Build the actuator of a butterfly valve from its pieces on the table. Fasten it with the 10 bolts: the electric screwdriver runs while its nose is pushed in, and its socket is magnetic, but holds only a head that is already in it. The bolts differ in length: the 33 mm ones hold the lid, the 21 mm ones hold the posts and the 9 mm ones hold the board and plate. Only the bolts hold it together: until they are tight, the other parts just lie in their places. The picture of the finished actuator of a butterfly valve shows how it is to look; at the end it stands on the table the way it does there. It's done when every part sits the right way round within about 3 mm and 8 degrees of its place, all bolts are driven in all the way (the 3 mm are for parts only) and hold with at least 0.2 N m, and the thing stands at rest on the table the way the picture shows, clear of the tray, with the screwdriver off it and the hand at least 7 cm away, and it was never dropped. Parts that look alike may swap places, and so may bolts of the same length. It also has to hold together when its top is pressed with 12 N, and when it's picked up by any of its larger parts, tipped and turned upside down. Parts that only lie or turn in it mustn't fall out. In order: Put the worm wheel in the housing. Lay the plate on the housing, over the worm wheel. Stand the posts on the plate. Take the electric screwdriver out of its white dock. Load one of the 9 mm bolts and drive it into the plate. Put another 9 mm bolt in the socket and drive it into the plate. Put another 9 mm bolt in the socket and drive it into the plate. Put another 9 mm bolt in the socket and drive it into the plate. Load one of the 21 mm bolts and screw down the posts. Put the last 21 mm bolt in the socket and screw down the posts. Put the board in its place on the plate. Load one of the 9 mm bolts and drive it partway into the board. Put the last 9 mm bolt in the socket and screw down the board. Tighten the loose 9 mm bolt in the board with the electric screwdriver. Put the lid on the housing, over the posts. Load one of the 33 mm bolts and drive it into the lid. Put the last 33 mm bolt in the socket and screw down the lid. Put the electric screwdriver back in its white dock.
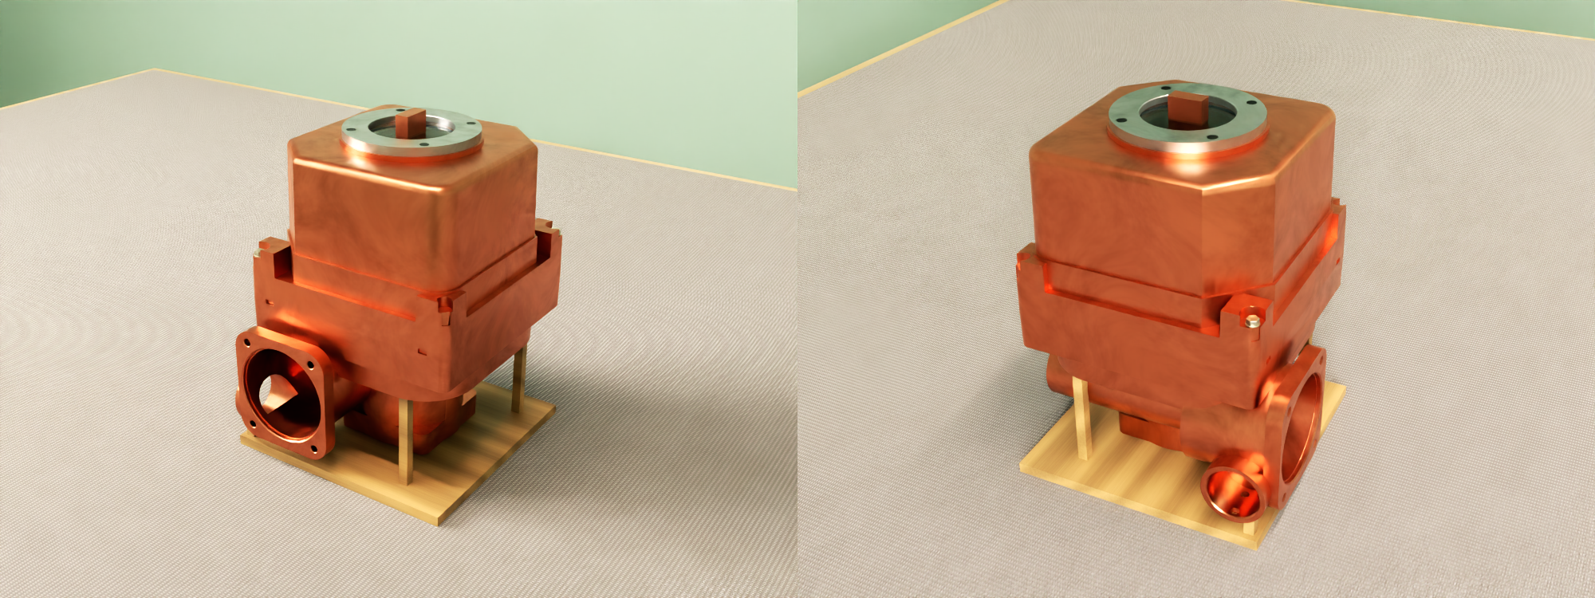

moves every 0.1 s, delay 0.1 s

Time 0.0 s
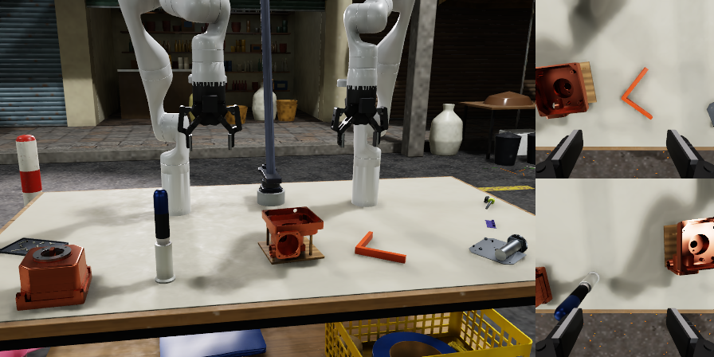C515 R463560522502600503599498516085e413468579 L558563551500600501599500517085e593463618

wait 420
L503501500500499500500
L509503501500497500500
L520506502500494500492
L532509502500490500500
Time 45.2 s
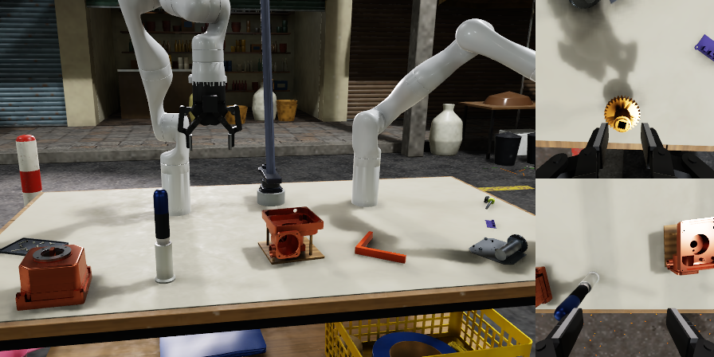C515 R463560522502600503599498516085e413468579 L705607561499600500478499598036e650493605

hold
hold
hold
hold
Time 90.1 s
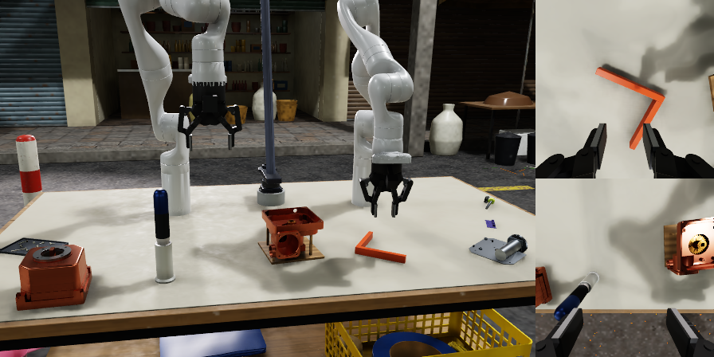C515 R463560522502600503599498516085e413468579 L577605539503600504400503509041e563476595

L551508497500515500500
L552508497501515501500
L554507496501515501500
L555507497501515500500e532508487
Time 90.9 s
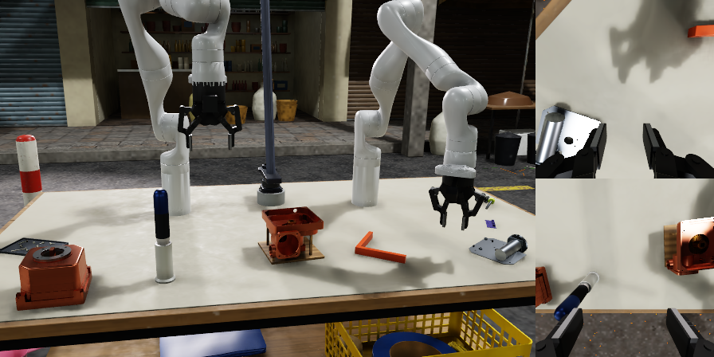C515 R463560522502600503599498516085e413468579 L623612537504600505414500552041e591481583

L554509497501515500500e534515490
L552508496501514501500
L548507496501513501500
L536505496500511500500
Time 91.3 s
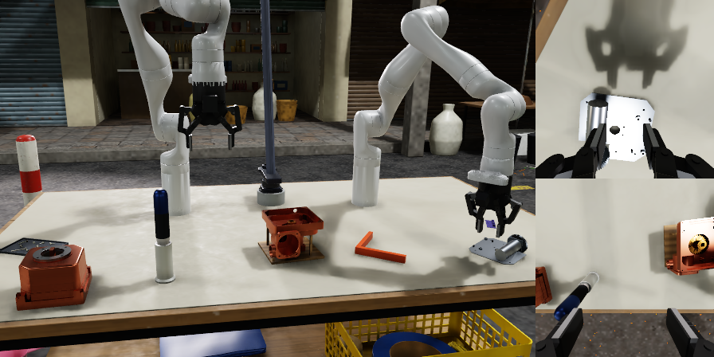C515 R463560522502600503599498516085e413468579 L646615535504600507428499569041e606488579

L525503498500507500500
L512502499
hold
hold
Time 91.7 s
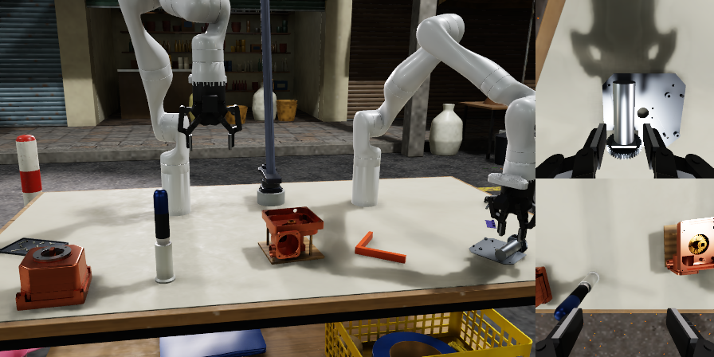C515 R463560522502600503599498516085e413468579 L657617534504600507436498577041e615492578

hold
hold
L500500500
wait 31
L500502500
L500507501500501500500
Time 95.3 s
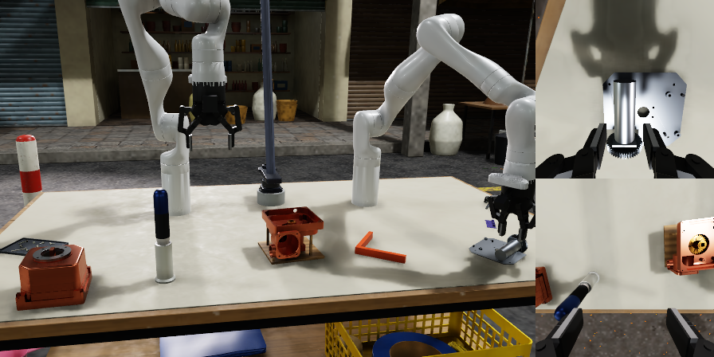C515 R463560522502600503599498516085e413468579 L657617534505600506436498577041e614491578

L500514502
L501518502
L501518501
L501515500
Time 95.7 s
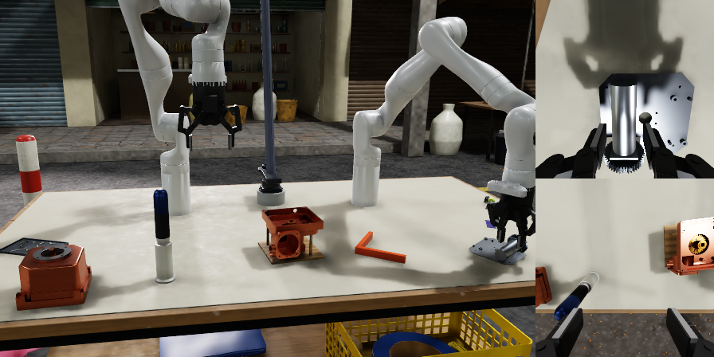C515 R463560522502600503599498516085e413468579 L658624534504600506437498577041e616494576

L500510499
hold
hold
hold
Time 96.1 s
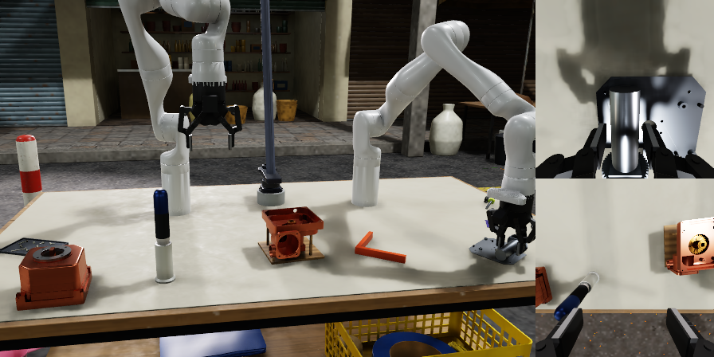C515 R463560522502600503599498516085e413468579 L658627534505600506437498578041e617496575

L500500500500500500478
hold
hold
hold
hold
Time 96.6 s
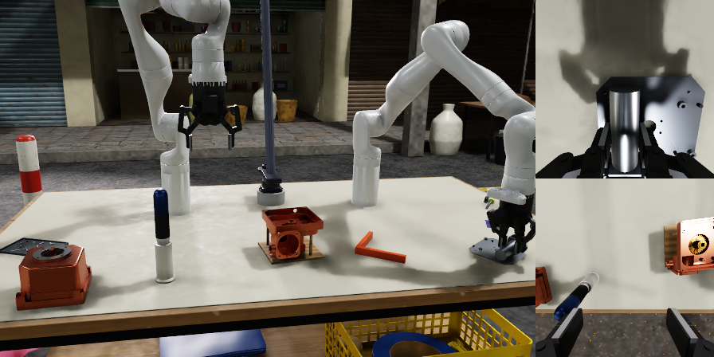C515 R463560522502600503599498516085e413468579 L658626534504600506437498577029e617496575

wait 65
L500498500
L500492500
L498481501501501500500
L493465499500503500500e487482511
L485453497500506500500
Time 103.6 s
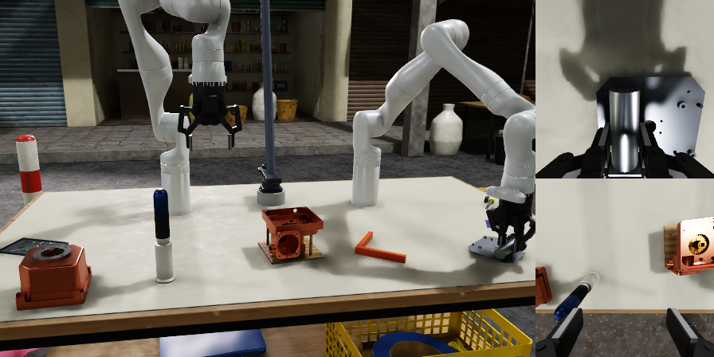C515 R463560522502600503599498516085e413468579 L657622535505600507438497578029e614492577

L474451499501509501500
L465454500501513501500
L457461500500516502500
L452469500500517502500
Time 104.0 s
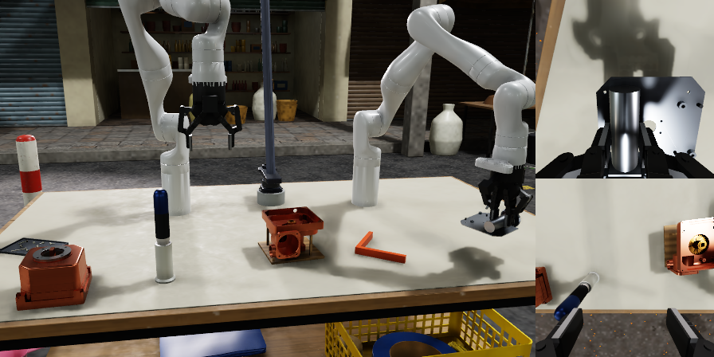C515 R463560522502600503599498516085e413468579 L648606535505600506448497585029e608484584

L450476502501518502500
L448480502501519502500
L448483502501520502500
L448485502500520502500
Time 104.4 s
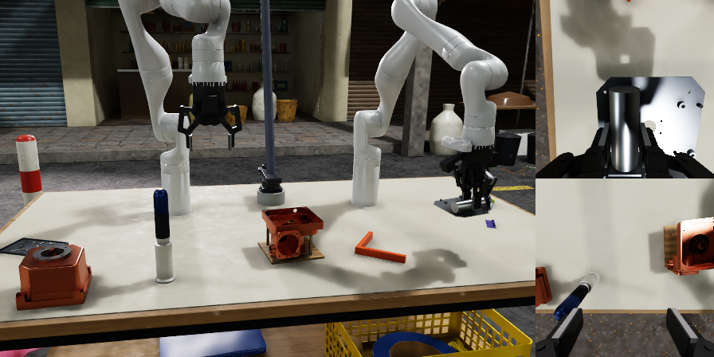C515 R463560522502600503599498516085e413468579 L624595535503600505476496597029e597474595

L449488502500519502500e481491512
L449490502501519502500
L449493502501519501500
L449494503500519501500
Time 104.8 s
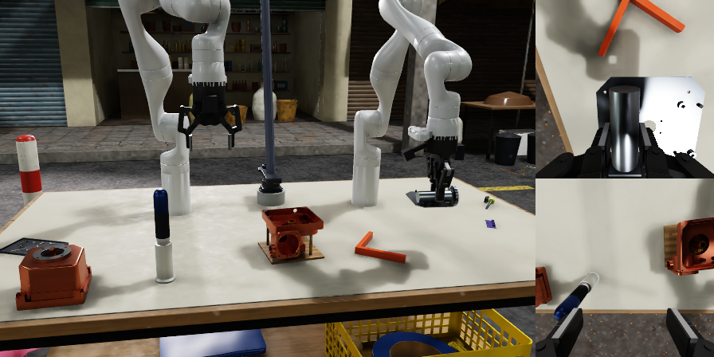C515 R463560522502600503599498516085e413468579 L602591536502600505505495600029e590470599

L448494503500519502500
L447496504501520502500
L447497504500520501500
L448498503500519501500
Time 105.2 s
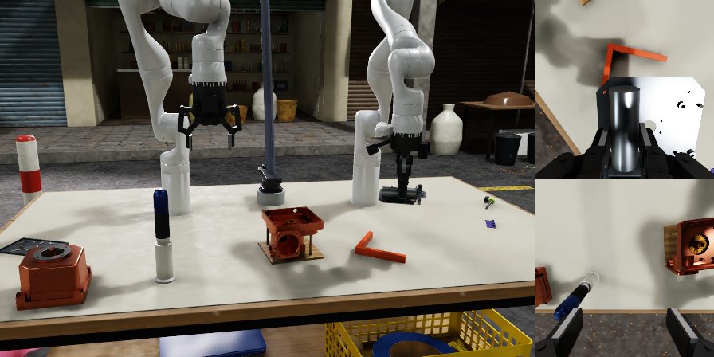C515 R463560522502600503599498516085e413468579 L583590538502600504530496595029e586469601

L449498504500519501500
L449499504500519501500
L448500504500519501500
L447502503500519501500e481505494
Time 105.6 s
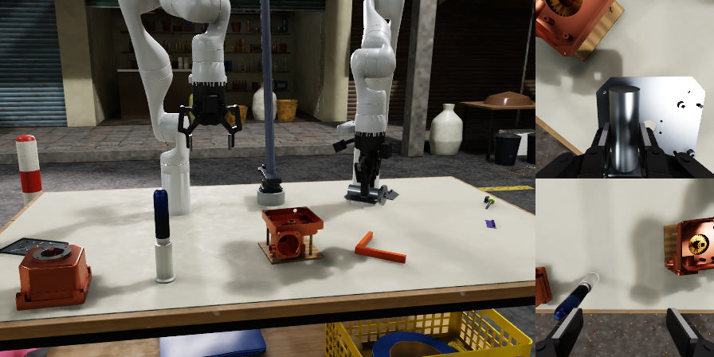C515 R463560522502600503599498516085e413468579 L558590539501600502559497581029e578470600

L448503502500520501500
L448502500499520501500
L449501501499519501500
L448502503499519501500
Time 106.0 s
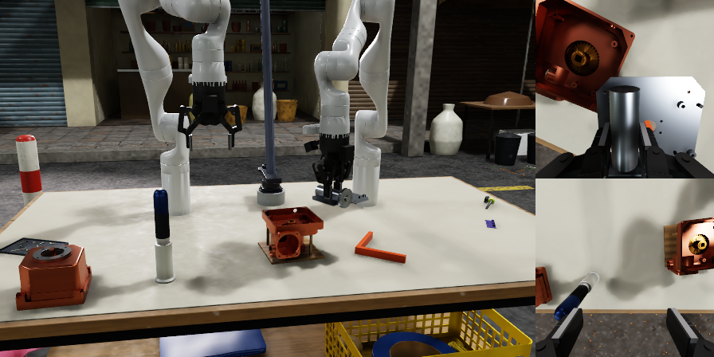C515 R463560522502600503599498516085e413468579 L538592540501600502578498563029e572473597

L448504503499519501500
L450508503500519501500
L456513503500517500500
L468515502499512500500
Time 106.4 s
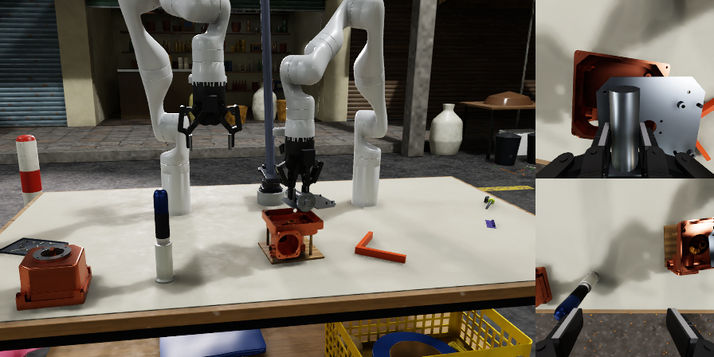C515 R463560522502600503599498516085e413468579 L514595541499600501593500536029e560479590

L483516501500506500500
L496511499e493505497
L501505498
hold
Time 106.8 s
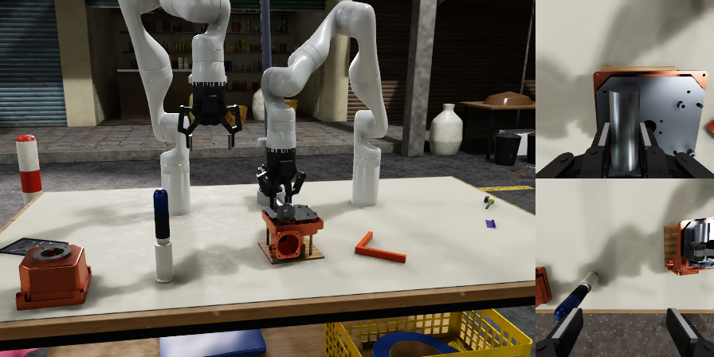C515 R463560522502600503599498516085e413468579 L507602542500600501596500528029e557483588

hold
L500497501499500500500
hold
L500497500
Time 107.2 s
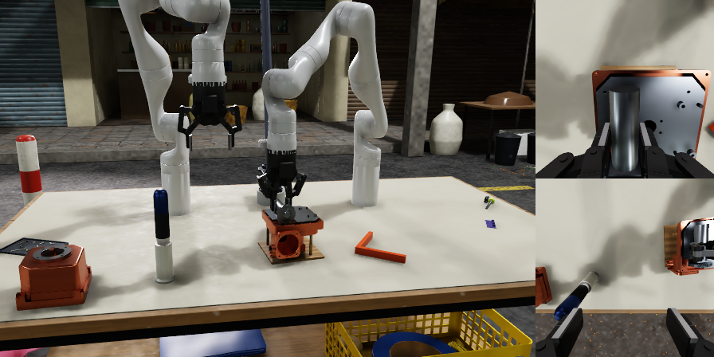C515 R463560522502600503599498516085e413468579 L508602542499600500596501528029e557482588

hold
hold
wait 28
L500500500
L501504500
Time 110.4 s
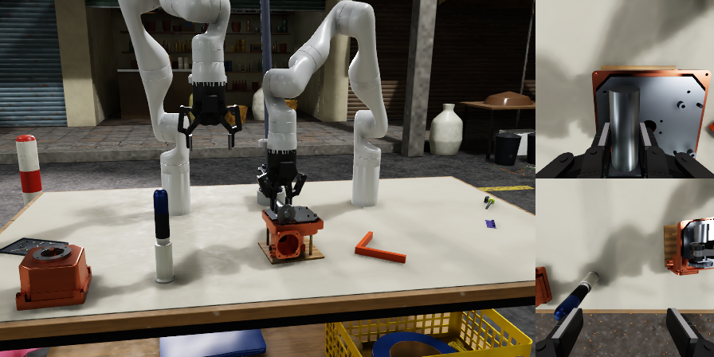C515 R463560522502600503599498516085e413468579 L508602542499600500596501528029e557482588

L502506501501500499500
L501506500
L500503499
hold
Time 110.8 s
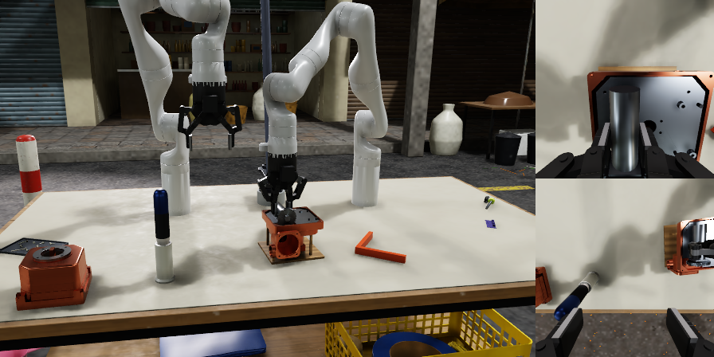C515 R463560522502600503599498516085e413468579 L508605542500600501596500528029e556484587

L500498500
hold
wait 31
L500499500
L500500500
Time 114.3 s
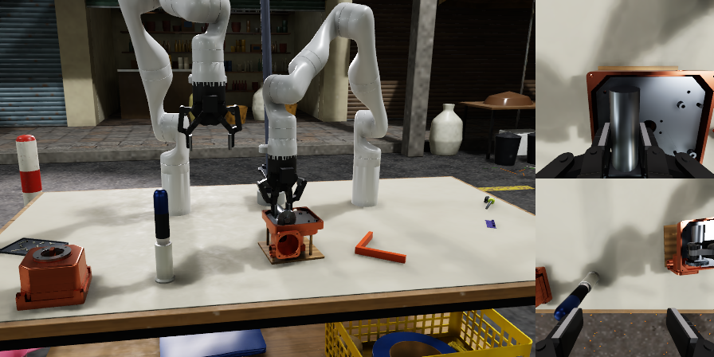C515 R463560522502600503599498516085e413468579 L508606542500600501596500528029e556484587

L500502500
L500503500
L500502501
L500498500
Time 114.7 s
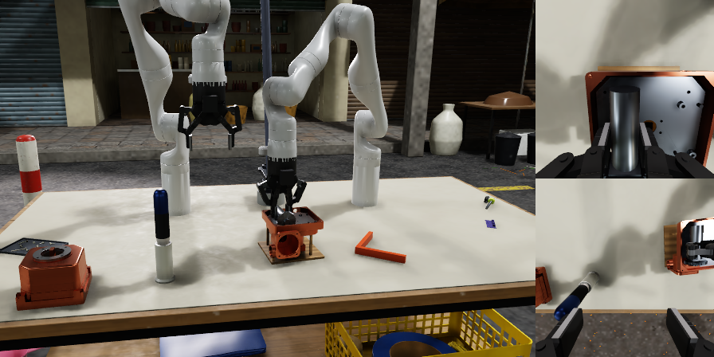C515 R463560522502600503599498516085e413468579 L508607542500600501596500528029e556484586

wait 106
L500500500500500500515
L500500500500500500509
hold
L500500500500500500500
L500500501
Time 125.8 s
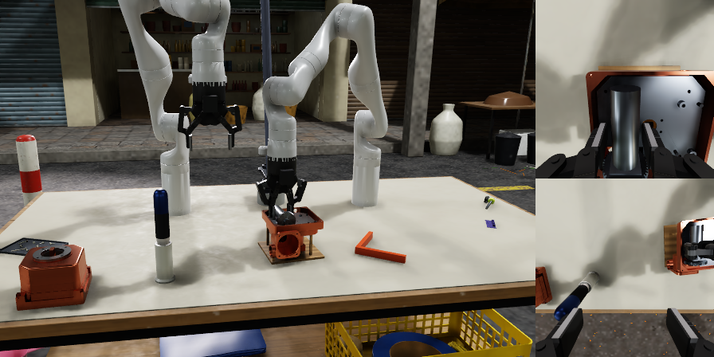C515 R463560522502600503599498516085e413468579 L508607542499600500596500528037e556484586

L501495501
L501487501
L501476499
L503469500500499500500
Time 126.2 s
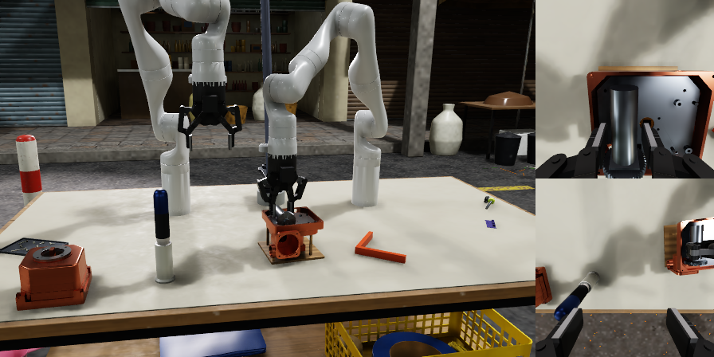C515 R463560522502600503599498516085e413468579 L508603542499600500596501528038e557482588

L517467502500495500503
L532470506501490500495
L545476509501486499500
L550481511501485499489
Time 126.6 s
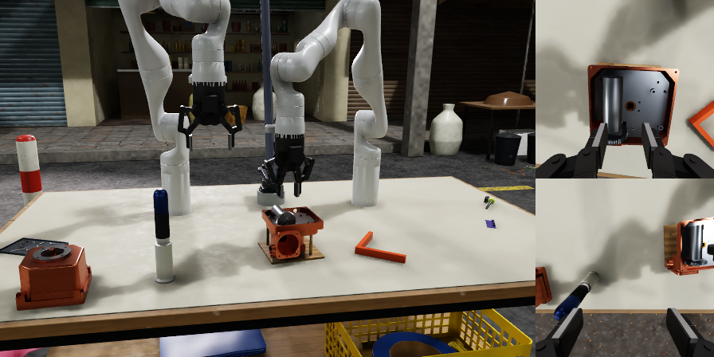C515 R463560522502600503599498516085e413468579 L515591543499600500594501535042e563476594

L553486512501485499500
L555489512500485499500
L555491513500484499500
L555492512501484499497
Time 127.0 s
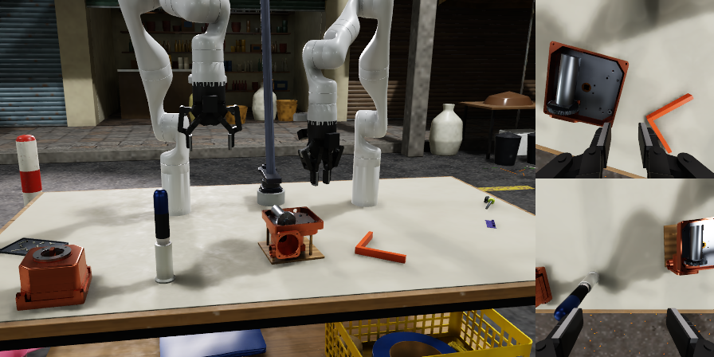C515 R463560522502600503599498516085e413468579 L540584548500600500582499557031e577466608

L554494512501484499500
L553496513501484499500e513491524
L553496513500484499500
L552496514500484499497
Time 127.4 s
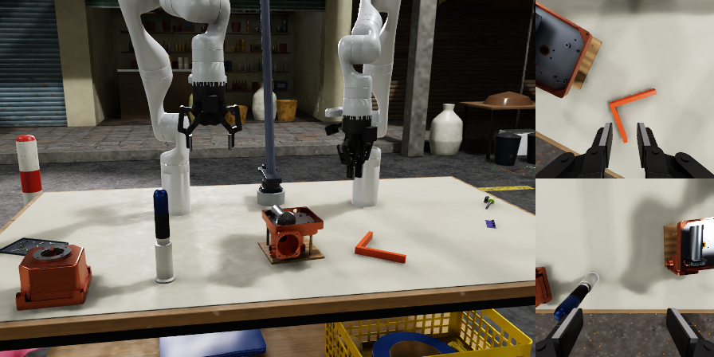C515 R463560522502600503599498516085e413468579 L563581554501600501567498575028e584462619

L552496515500484499500
L552496517501484499500
L551497518501483499500
L550498520500483499497
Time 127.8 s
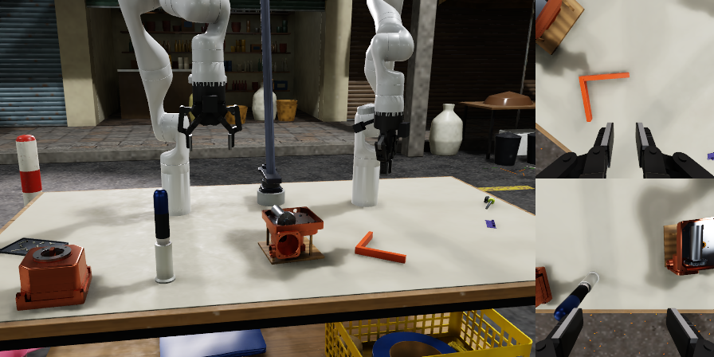C515 R463560522502600503599498516085e413468579 L585580560502600502547498588025e588460627

L549498522500484499500
L549499523500484498500
L548501524500483498500
L549502526500483499500
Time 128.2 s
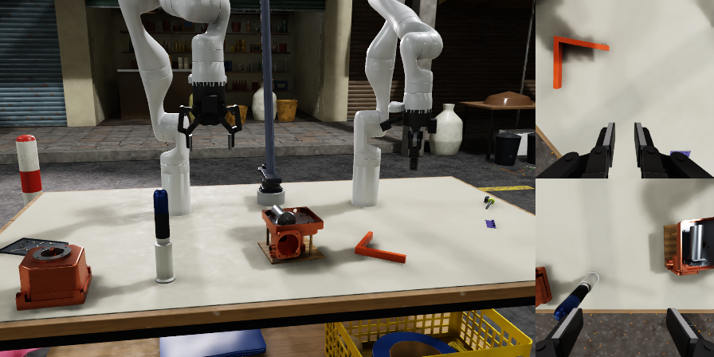C515 R463560522502600503599498516085e413468579 L603579568502600502527498596022e590459633

L549502528500484499500
L548502530500484498503
L546502530500483498500
L544503531500483498500
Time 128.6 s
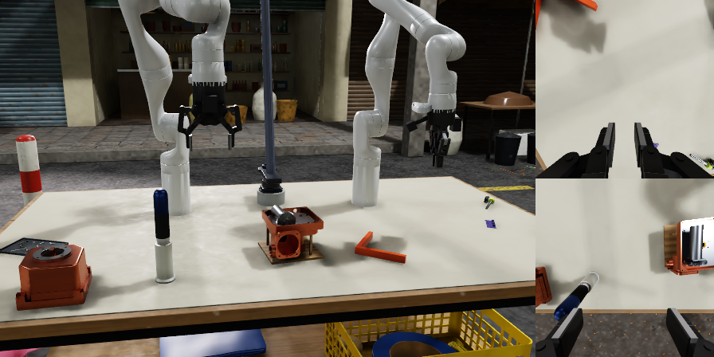C515 R463560522502600503599498516085e413468579 L624580580503600502503498600022e591459637

L544505532500484498500
L544506532500484498496
L542508534500484499500
L541509534500484499500
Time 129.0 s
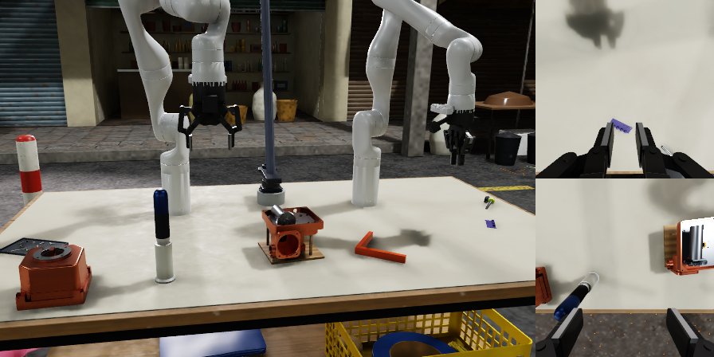C515 R463560522502600503599498516085e413468579 L645583595505600503475498597023e595459637

L540511536500484498500
L539512537499484498500
L538514539499485498500
L538515538499485498500
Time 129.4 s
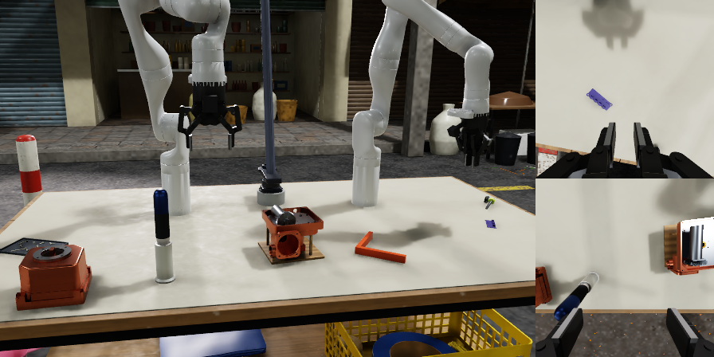C515 R463560522502600503599498516085e413468579 L660587609505600504456499590020e600460634

L537517537500485498500e528508485
L536519536500485498500
L535522536500486498500
L534526535499486498500
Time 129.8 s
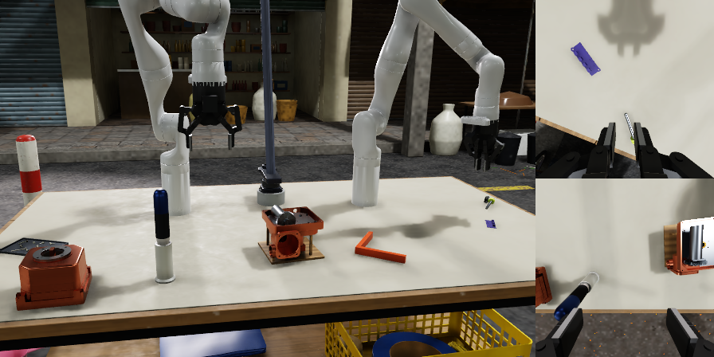C515 R463560522502600503599498516085e413468579 L678595626506600504435501576020e616465627

L531532531499487499500
L528537528499489499500
L523540523500491498500
L519538519500492498500
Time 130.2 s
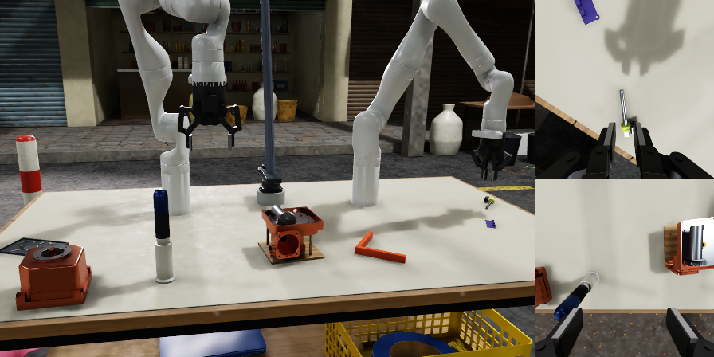C515 R463560522502600503599498516085e413468579 L691609640507600505422502563020e635473626

L512528511499495499500
L507516507499497499500
L503507502
hold
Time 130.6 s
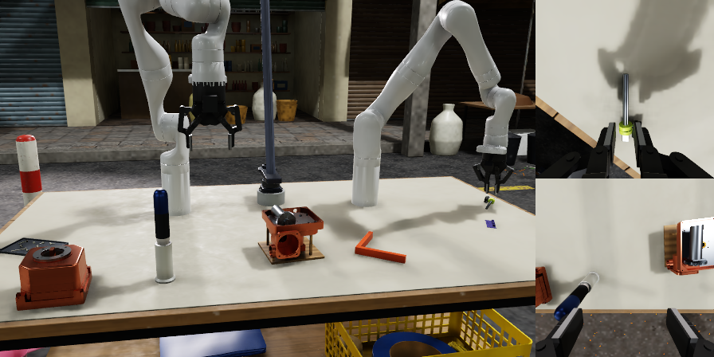C515 R463560522502600503599498516085e413468579 L696620644507600505418503557020e644478627

hold
hold
hold
hold
hold
